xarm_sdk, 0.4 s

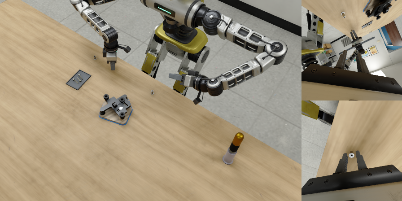R 319 -164 27, 1 0 -100, 76 64 1, 26. L 299 199 183, 0 -94 -34, 77 -22 60, 29. Base. Camera 1108 647 1228, -49 -34 -80, -60 80 2
right.set_servo_cartesian([319.2, -164.2, 26.9, 179.7, 0.5, 130.1])
right.set_gripper_position(200)
left.set_servo_cartesian([299.4, 198.6, 182.5, 119.6, 45.9, 22.3])
left.set_gripper_position(227)
base.move(0.0, 0.0, 0.0)

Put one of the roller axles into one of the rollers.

right.set_servo_cartesian([319.1, -164.2, 26.9, 179.9, 0.1, 130.1])
right.set_gripper_position(72)
left.set_servo_cartesian([299.4, 198.6, 182.5, 119.5, 46.0, 22.1])
base.move(0.0, -0.1, 0.0)
